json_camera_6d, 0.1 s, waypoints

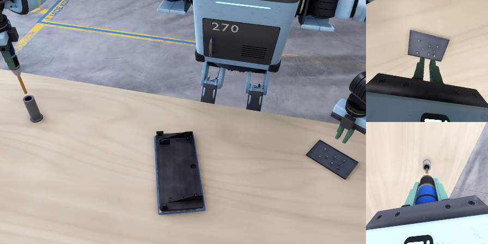R -562 -201 1142, 0 69 72, -20 -71 68, 35. L 513 48 1116, 0 69 72, 72 51 -48, 14. Base. Camera 959, 1 -69 -72
{"right": {"position": [-0.562, -0.201, 1.142], "rotation": [-0.981, 0.139, -0.138, -0.196, -0.710, 0.676], "gripper": 0.035}, "left": {"position": [0.513, 0.048, 1.116], "rotation": [0.697, -0.519, 0.495, 0.717, 0.506, -0.479], "gripper": 0.014}, "base": [0.000, 0.000, 0.000]}

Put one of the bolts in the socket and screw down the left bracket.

{"right": {"position": [-0.562, -0.202, 1.142], "rotation": [-0.977, 0.151, -0.148, -0.211, -0.706, 0.676], "gripper": 0.025}, "left": {"position": [0.513, 0.049, 1.119], "rotation": [0.659, -0.540, 0.524, 0.752, 0.475, -0.456], "gripper": 0.012}, "base": [0.000, 0.000, 0.000]}
